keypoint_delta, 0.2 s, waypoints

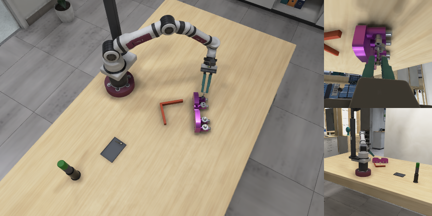R 229 1066 719, -13 69 -71, 98 0 -18, 13. Camera 1158, 0 87 50, 100 0 0

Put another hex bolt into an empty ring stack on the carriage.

R499504499512500498487500503
